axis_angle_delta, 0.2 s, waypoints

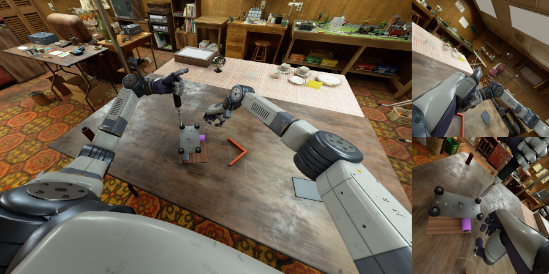R 604 184 157, 1 0 -100, 9 100 0, 7, tips 17 31 106, 18 63 108, 7 44 74, -10 40 66, -21 39 60. L 563 288 356, -26 -96 -5, -96 26 -4, 0, tips 54 -100 78, 23 -37 61, 5 -31 62, -12 -28 58, -28 -41 72. Base. Head 22 49. Camera 122 29 657, 60 24 -76, 37 -93 0

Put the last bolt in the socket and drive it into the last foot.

right position: 0.0 0.0 0.0; gripper: 0.8; thumb: 0.0 0.0 0.0; index: 0.0 -0.1 -0.1; middle: 0.0 0.0 0.0; ring: 0.0 0.0 0.0; little: 0.0 0.0 0.0
left position: 0.3 -0.1 -0.2; rotation: 0.93 -0.37 0.03 0.4; thumb: 0.0 0.0 0.0; index: -0.1 -0.2 -0.2; middle: 0.0 -0.5 -0.6; ring: 0.0 -0.4 -0.4; little: 0.0 0.0 -0.2
base: 0.0 0.0 0.0
head: -0.1 0.0
